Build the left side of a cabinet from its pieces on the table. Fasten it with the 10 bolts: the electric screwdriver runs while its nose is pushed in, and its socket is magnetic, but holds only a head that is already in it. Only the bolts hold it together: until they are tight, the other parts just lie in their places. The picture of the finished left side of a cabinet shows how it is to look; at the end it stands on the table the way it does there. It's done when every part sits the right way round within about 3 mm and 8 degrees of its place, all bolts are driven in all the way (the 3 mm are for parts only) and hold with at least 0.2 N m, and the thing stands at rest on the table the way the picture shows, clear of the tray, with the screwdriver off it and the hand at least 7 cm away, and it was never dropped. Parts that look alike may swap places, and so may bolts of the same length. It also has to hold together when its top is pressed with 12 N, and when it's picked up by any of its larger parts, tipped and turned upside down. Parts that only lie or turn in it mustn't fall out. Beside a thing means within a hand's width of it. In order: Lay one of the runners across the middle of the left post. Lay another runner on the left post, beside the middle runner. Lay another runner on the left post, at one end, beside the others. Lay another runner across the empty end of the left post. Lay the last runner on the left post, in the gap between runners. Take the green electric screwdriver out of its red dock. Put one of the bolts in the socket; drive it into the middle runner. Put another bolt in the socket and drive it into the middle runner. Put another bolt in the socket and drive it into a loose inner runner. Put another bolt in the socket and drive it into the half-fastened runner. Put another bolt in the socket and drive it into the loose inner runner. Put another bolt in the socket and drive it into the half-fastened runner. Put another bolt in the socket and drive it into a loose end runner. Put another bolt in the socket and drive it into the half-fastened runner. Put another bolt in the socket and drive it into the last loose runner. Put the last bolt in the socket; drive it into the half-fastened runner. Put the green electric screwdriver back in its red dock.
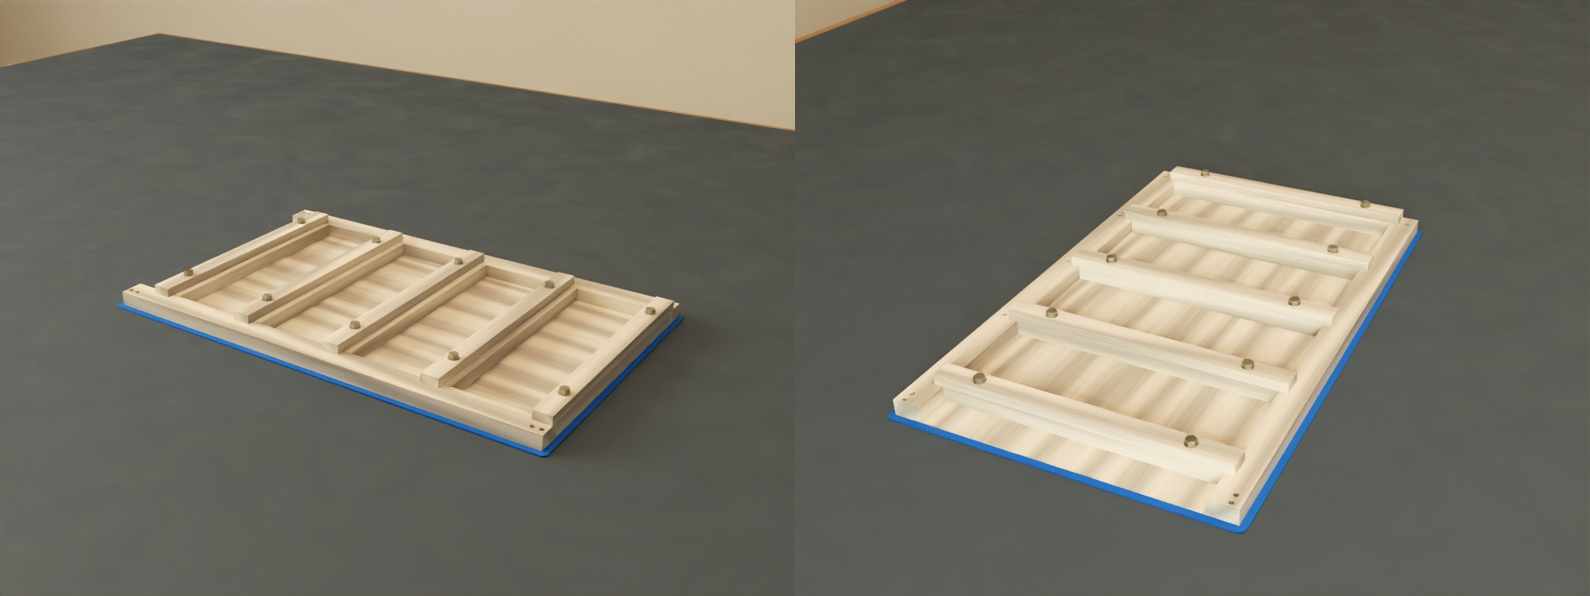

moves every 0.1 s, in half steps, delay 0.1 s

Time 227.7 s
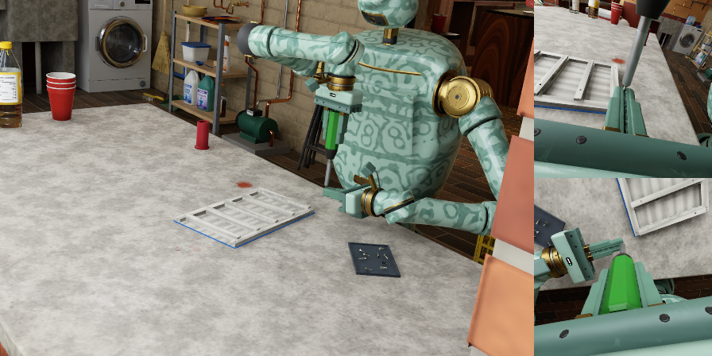C520 R553612639499600501431498572031e499562688 L551645639431516571571498570001e661637608

hold
L500494502500500502500
hold
hold
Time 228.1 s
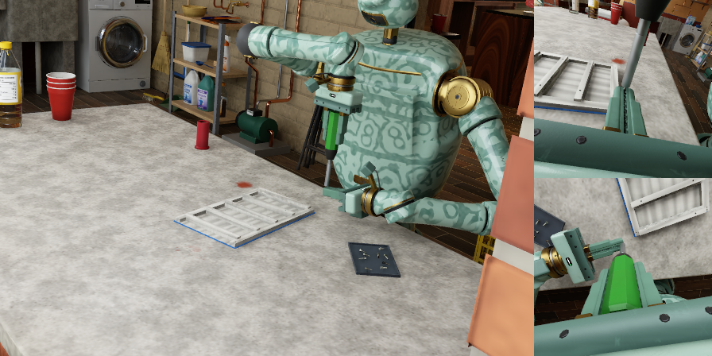C520 R553612639499600501431498572031e499562688 L550645639431516571572499570002e661637608

Re507460510
hold
R502496502
R502490500
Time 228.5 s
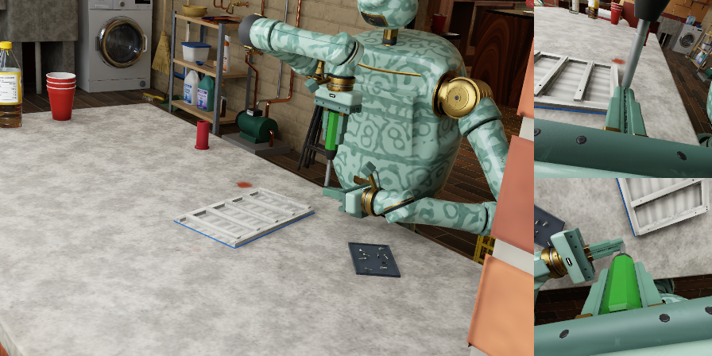C520 R553611639499600502431498572031e500557690 L550644639431516571571499570001e661637608

R502490502
R502492502
hold
R502496500500500498500
hold
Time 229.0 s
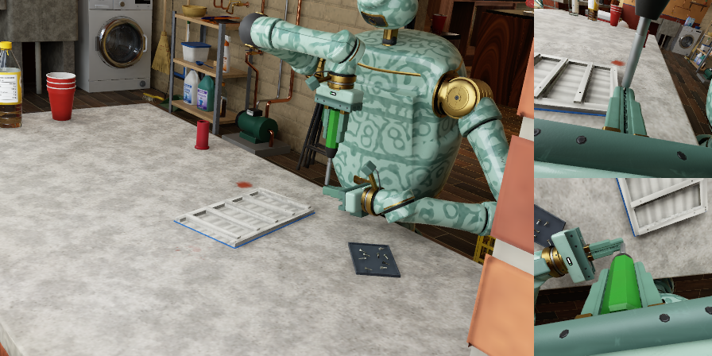C520 R553611639499600502431498572031e500556690 L550644639431515571572499570002e661637608

R502494502
L500504500500500500514
L500504500500500498510
hold
hold
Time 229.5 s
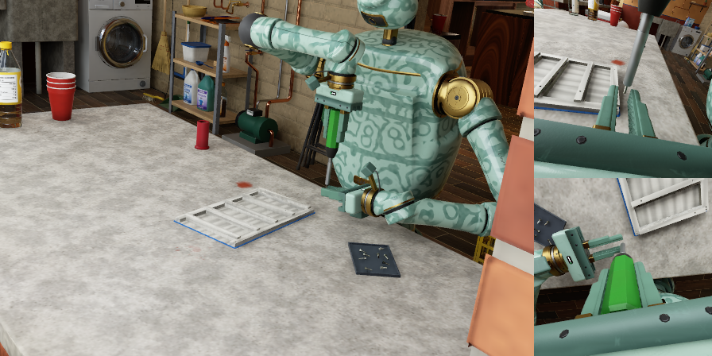C520 R553610639500600501431499572031e500556690 L550645639431515571572498570012e661637608

hold
hold
hold
R500490500
R500480500
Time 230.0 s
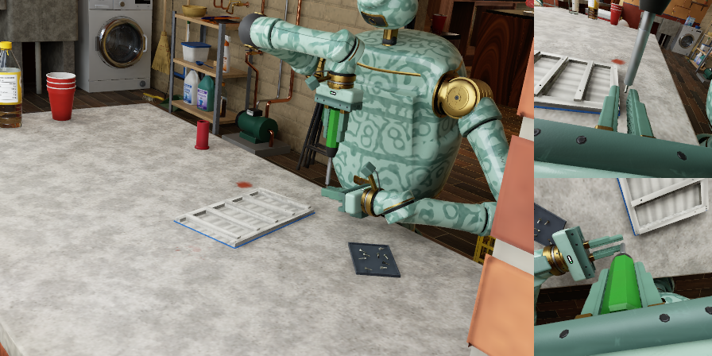C520 R553610639500600501431499572031e500556690 L550645639431516571572498570012e661637608

R500478502
R500482502
R500488500
hold
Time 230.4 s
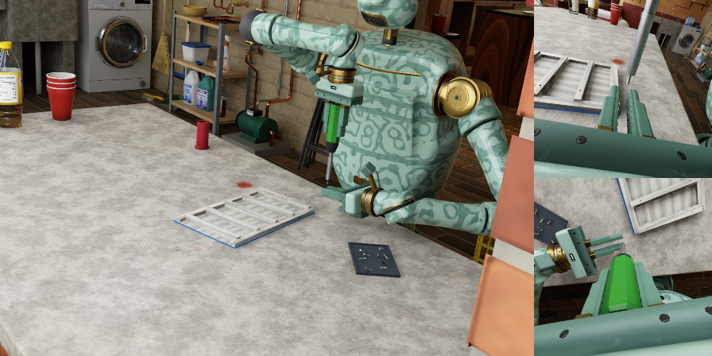C520 R553606639500600501431499572031e501554690 L550645639431516571572498570012e661637608

hold
hold
hold
hold
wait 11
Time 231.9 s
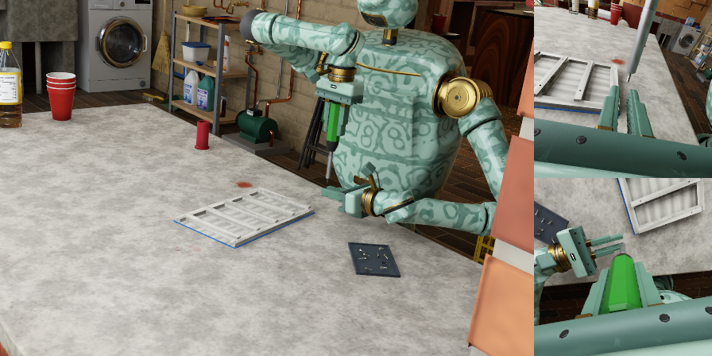C520 R553606639500600501431499572031e501554690 L550645639431516571572498570012e661637608

hold
hold
hold
hold
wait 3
